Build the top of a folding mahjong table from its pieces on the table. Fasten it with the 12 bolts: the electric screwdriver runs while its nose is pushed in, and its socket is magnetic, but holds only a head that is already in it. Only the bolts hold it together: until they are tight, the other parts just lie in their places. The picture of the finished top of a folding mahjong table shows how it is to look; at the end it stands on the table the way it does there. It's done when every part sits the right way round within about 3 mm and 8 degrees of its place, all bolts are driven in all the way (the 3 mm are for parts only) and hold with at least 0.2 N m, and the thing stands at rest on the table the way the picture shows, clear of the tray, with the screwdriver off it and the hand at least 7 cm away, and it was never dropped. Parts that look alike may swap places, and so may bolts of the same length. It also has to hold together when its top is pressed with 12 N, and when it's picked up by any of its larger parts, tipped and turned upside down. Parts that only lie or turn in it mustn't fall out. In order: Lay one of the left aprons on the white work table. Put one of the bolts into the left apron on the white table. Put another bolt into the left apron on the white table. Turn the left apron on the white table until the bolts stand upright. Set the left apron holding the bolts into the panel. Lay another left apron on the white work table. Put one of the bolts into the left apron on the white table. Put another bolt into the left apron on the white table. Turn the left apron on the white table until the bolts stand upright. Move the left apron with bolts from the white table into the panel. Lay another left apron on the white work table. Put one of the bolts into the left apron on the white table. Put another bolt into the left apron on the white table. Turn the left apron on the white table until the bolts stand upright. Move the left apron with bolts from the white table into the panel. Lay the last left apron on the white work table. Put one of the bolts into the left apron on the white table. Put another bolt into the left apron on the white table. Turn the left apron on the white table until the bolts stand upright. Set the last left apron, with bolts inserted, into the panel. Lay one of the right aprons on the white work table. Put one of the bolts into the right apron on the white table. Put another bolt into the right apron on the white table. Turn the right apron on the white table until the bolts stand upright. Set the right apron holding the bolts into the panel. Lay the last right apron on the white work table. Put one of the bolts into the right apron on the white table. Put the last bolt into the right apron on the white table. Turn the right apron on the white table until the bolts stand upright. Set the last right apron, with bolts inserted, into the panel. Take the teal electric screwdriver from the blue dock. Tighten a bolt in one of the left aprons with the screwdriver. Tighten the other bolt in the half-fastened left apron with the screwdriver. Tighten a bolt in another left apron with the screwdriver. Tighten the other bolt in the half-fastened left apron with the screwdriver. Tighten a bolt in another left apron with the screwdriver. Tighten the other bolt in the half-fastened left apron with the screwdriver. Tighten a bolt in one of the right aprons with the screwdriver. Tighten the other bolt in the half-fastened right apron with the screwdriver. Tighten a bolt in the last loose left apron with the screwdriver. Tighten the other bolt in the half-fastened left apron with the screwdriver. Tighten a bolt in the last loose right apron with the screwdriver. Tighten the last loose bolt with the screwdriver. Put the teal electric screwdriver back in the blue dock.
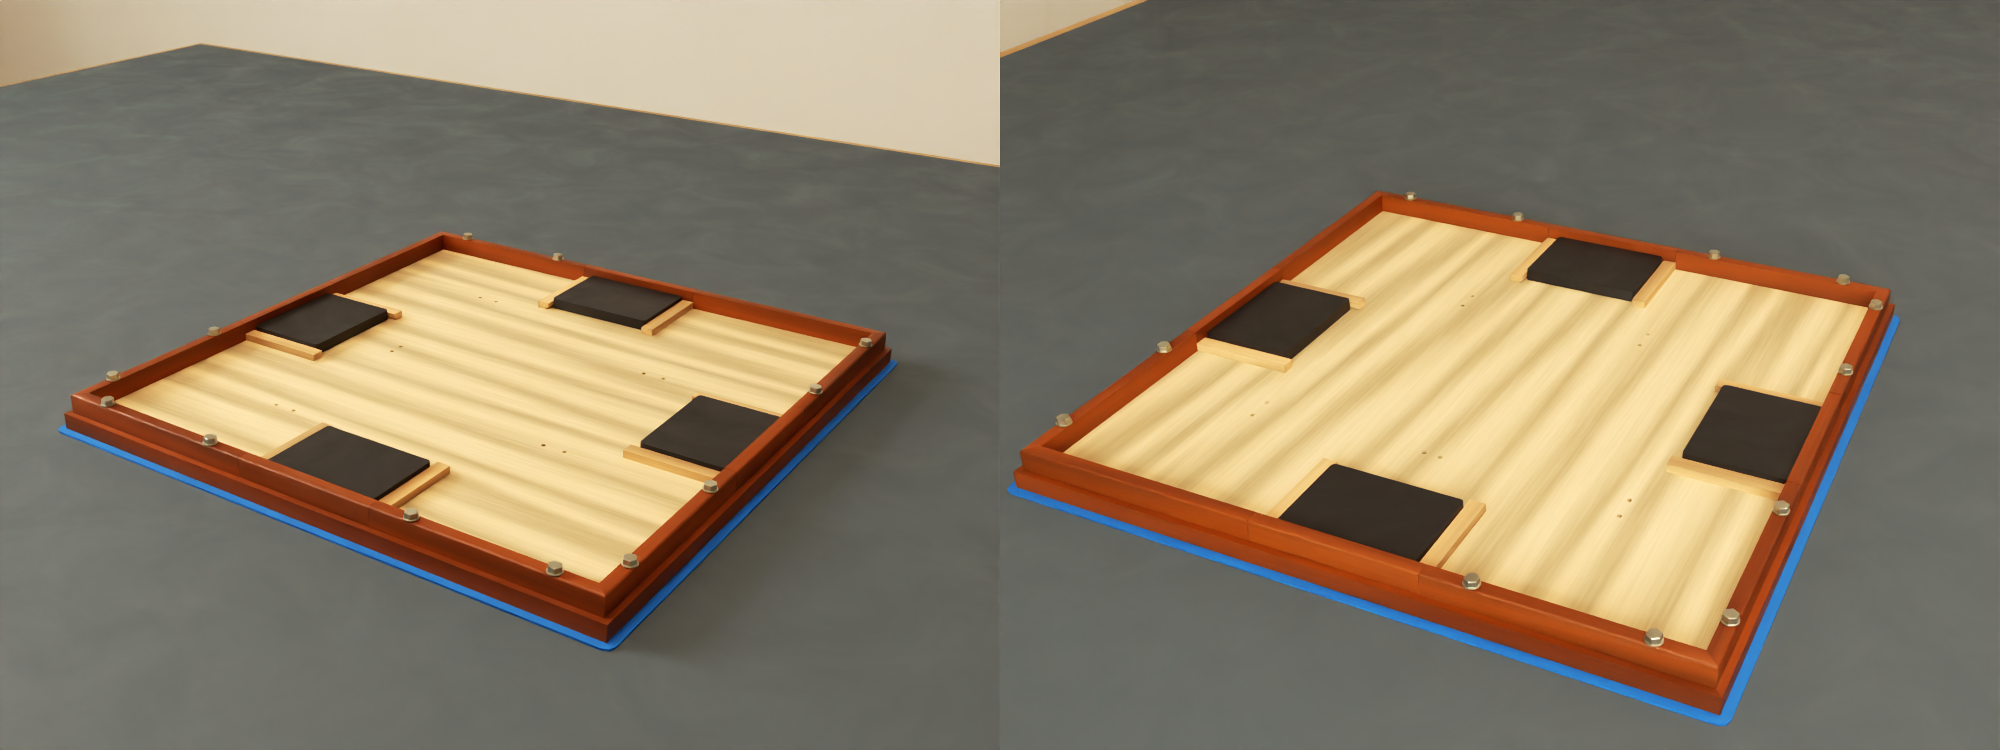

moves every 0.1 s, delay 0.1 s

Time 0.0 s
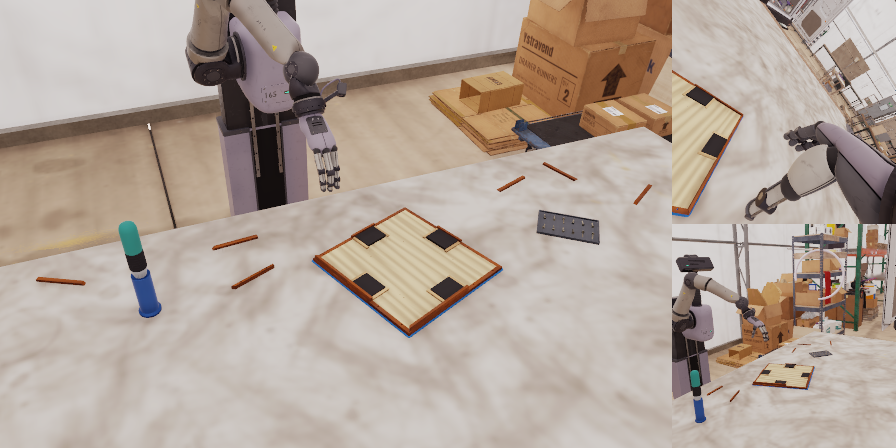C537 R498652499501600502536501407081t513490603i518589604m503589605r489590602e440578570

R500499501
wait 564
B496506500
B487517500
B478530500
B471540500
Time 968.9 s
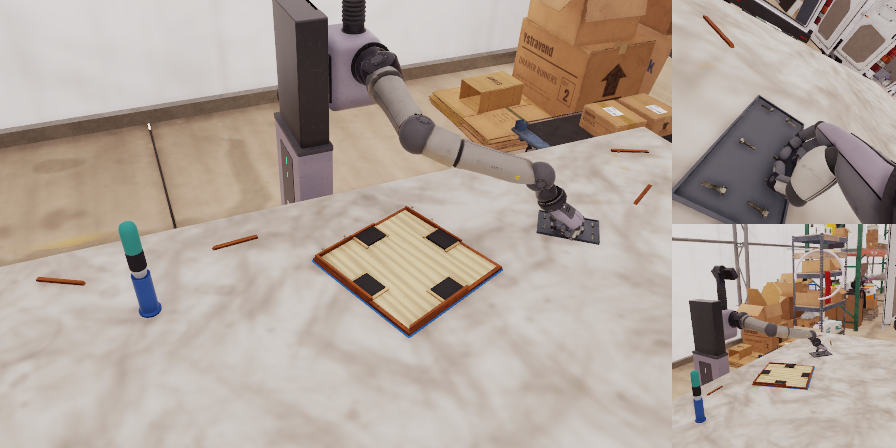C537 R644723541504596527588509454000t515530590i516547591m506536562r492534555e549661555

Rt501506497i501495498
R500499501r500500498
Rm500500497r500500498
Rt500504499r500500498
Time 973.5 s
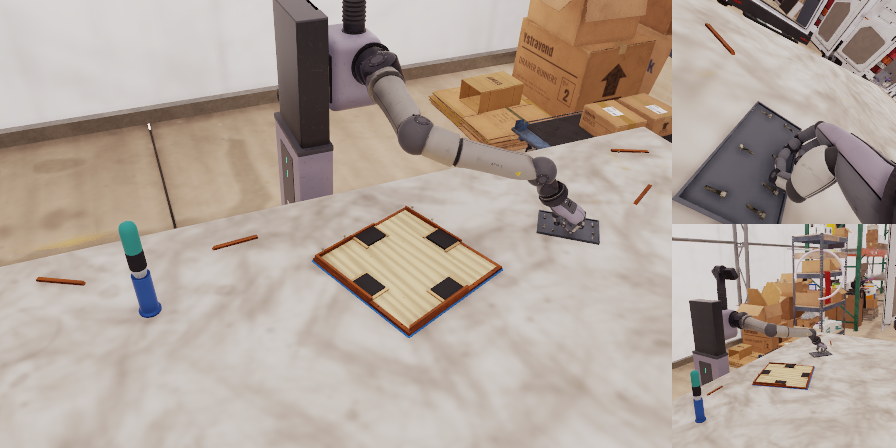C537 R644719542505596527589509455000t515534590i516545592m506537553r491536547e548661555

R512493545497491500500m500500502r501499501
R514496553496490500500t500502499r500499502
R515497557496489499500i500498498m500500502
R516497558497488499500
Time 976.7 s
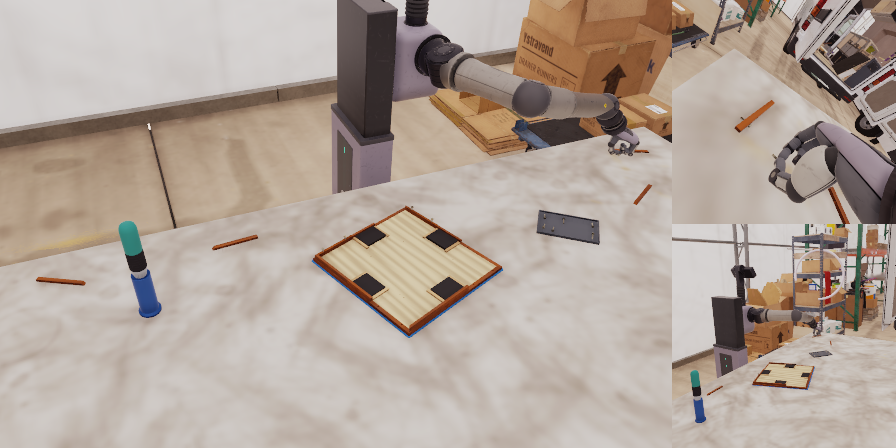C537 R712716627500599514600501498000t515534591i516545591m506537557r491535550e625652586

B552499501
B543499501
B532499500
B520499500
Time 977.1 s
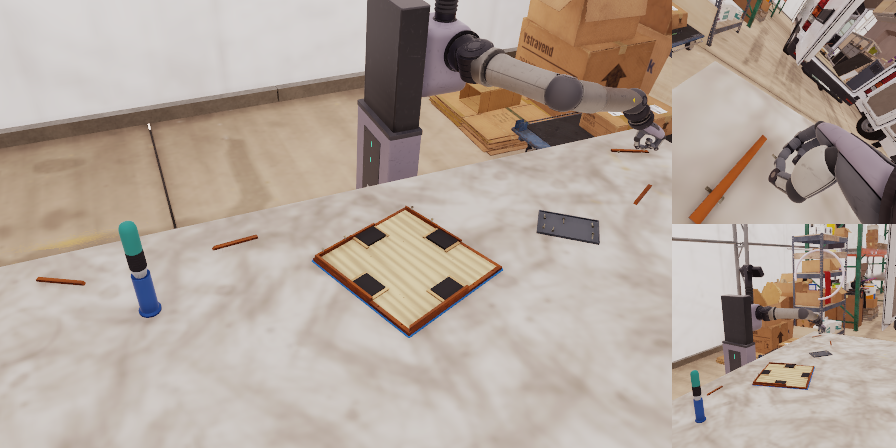C537 R730716634499599514600501498000t515534591i516545591m506537557r491535550e643652592

B509500500
hold
hold
hold
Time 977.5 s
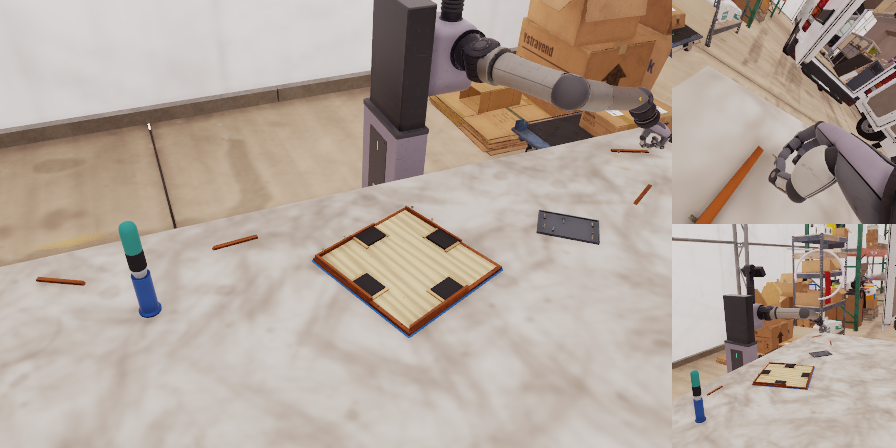C537 R732716635500599514600500498000t515534591i516545591m506537557r491535550e645652593

hold
hold
hold
hold
Rt499502499
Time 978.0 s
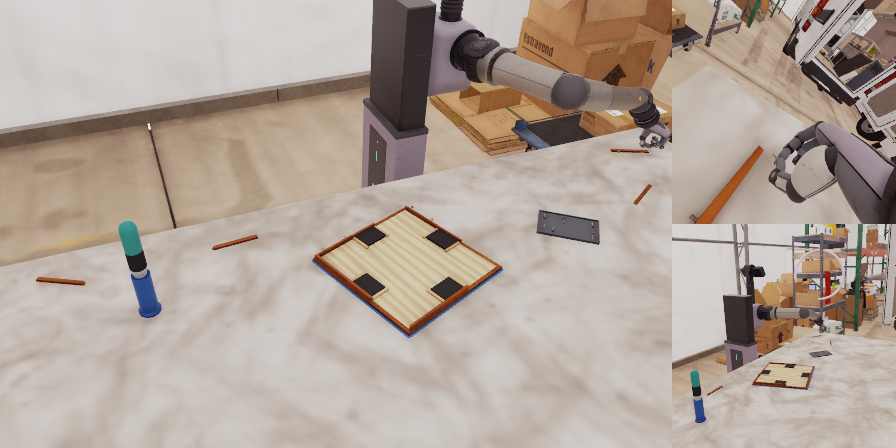C537 R732716635500599514600501498000t515534591i516545591m506537557r491535550e645652593

hold
hold
hold
hold
hold
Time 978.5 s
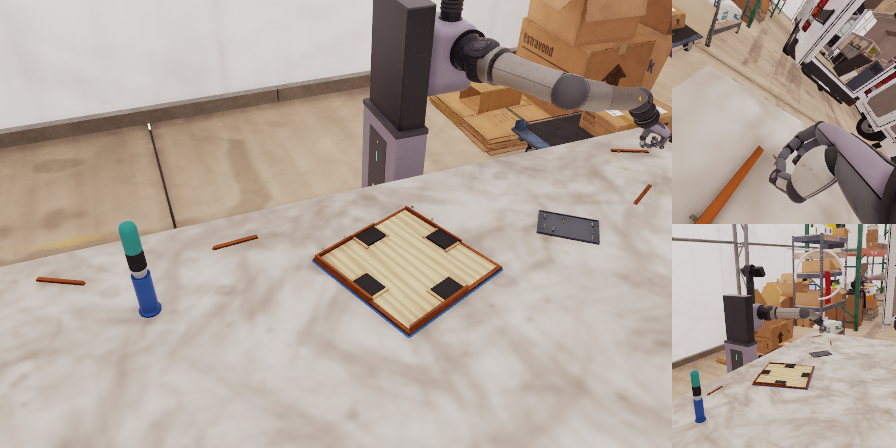C537 R732716635500599514600501498000t515534591i516545591m506537557r491535550e645652593

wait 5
R497501499
R495504498500501500500
R494509498
R495513500
R496514502499501500500
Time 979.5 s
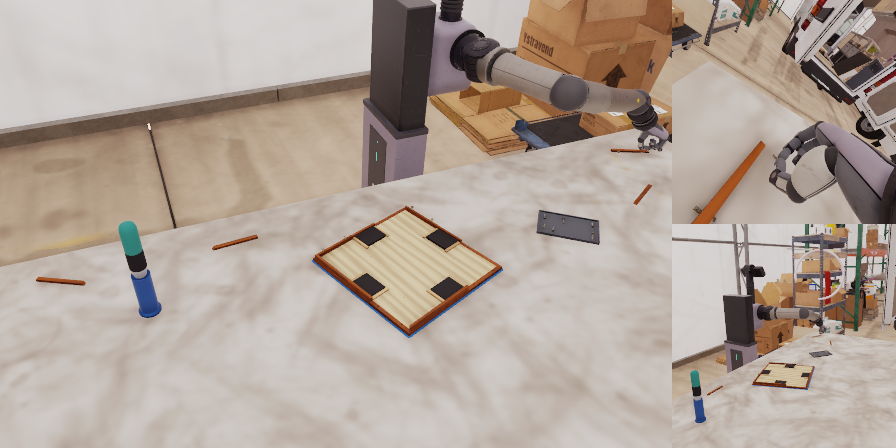C537 R730719634500599514600501497000t515534591i516545591m506537557r491535550e644652592

R498511503
R499507503
R499504502
hold
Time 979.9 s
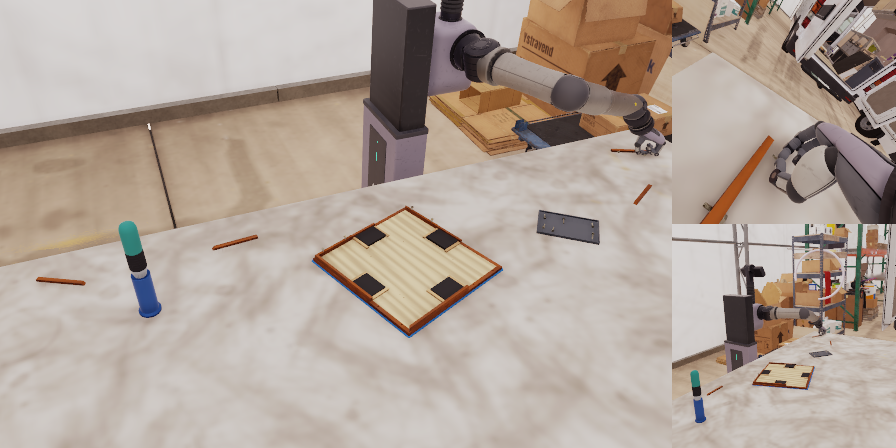C537 R730722635500599513600501497000t514534591i516545591m506537557r491535550e645652593

hold
Rt500502499
hold
R500499500
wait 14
R500500502
R501501504
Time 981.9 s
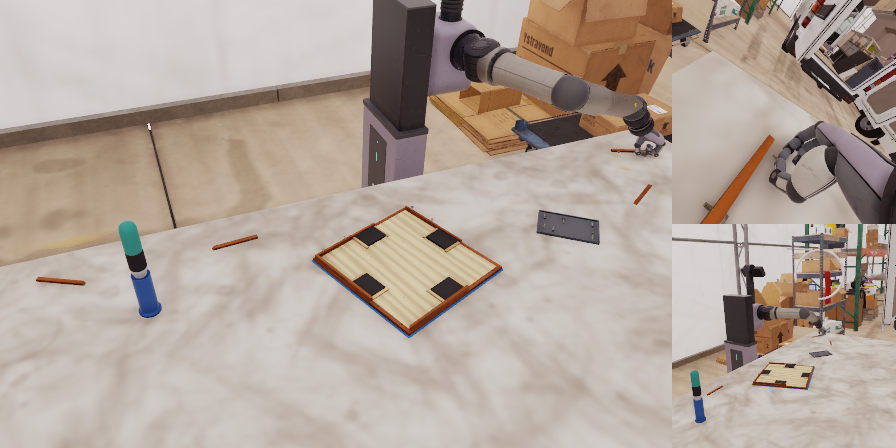C537 R730722634500599513600501497000t515534591i516545591m506537557r491535550e645653593

R502502505500500501500
R501501505
R500500504
R499499504
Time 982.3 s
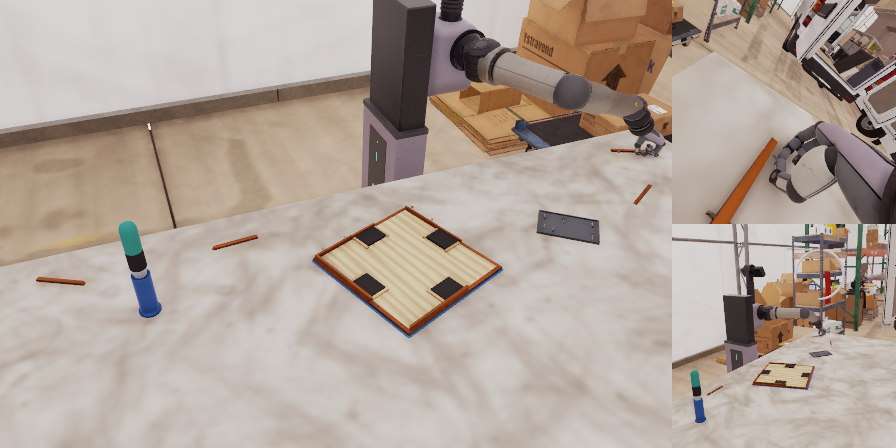C537 R731723636499599513600501497000t515534591i516545591m506537557r491535550e647652594

R499498503
R499497503
R499497503
hold
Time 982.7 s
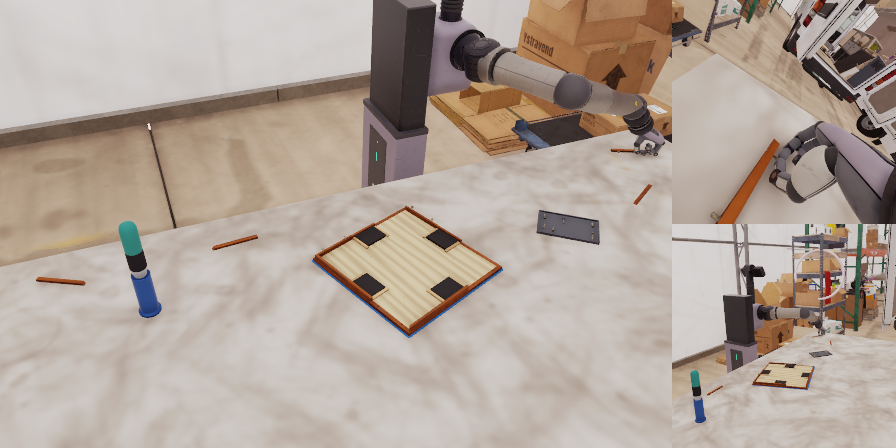C537 R730723637499599513600502497000t515534591i516545591m506537557r491535550e647652595

R499500502
R500500502t501502499
R500501503
R501500503
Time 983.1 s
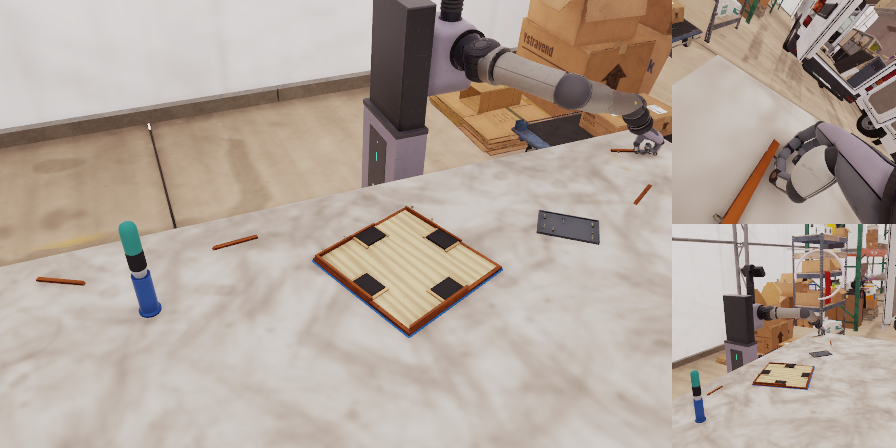C537 R730723637499599513600502497000t515534591i516545591m506537557r491535550e647652595

R500500503
R500499503t500502499
hold
hold
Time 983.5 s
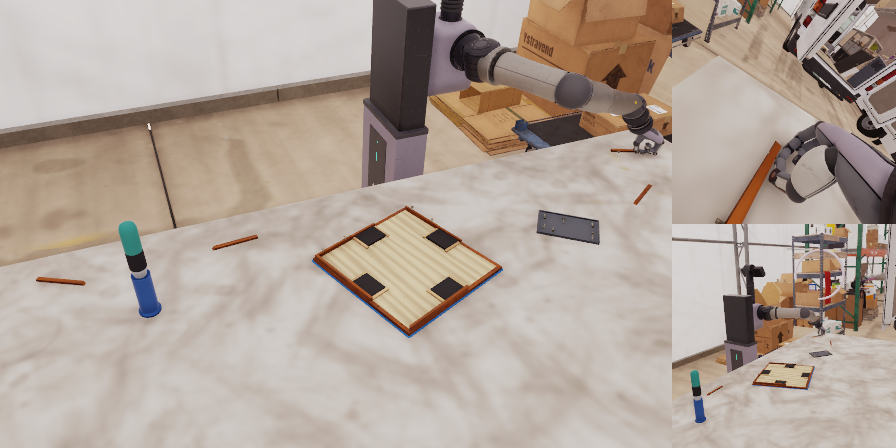C537 R731723638499599513600502496000t515534591i516545591m506537557r491535550e648652595

hold
hold
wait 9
Rt500501500i500499500
Rt501500500i500499500
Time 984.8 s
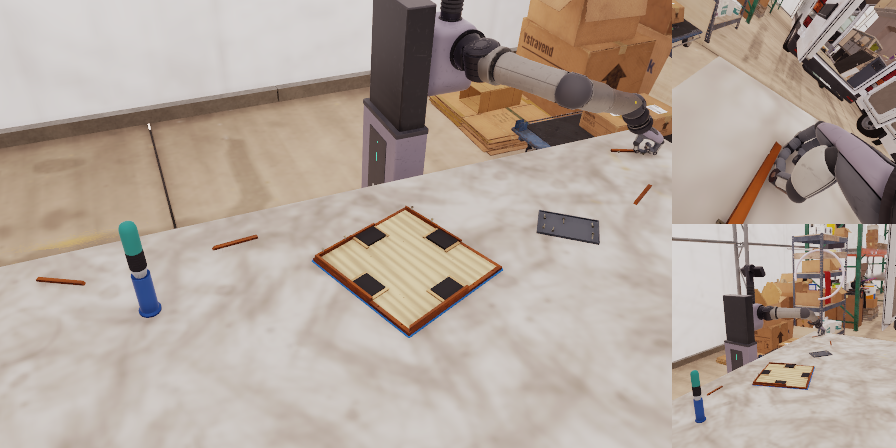C537 R731723638499599513600502497000t515534591i516545591m506537557r491535550e648652595

Rt500498500i500502500
Rt500497500i500503500
Rt499495500i499506500
Rm500499503r500499503
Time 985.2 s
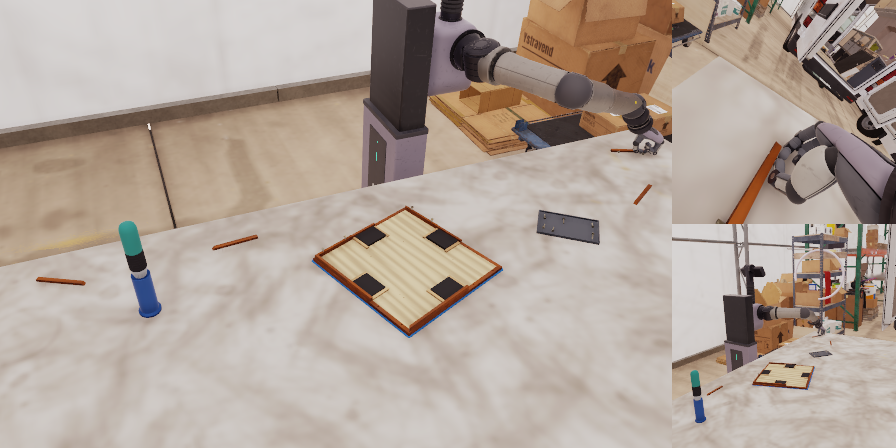C537 R731723638499599513600502497000t515531591i516548591m506537557r491535550e648652595

Rt500497500m500499504r500499504
Rm499500504
R499499500t500499500m499500503r500500502
R499499498
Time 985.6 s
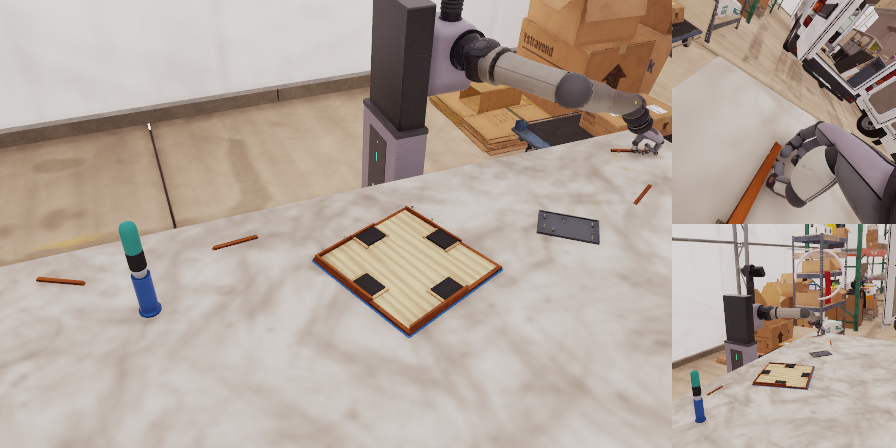C537 R731723638499599513600502497003t515528591i515551591m505537561r491534554e648652595

R499499495
R499500491
R499500490
R499500490
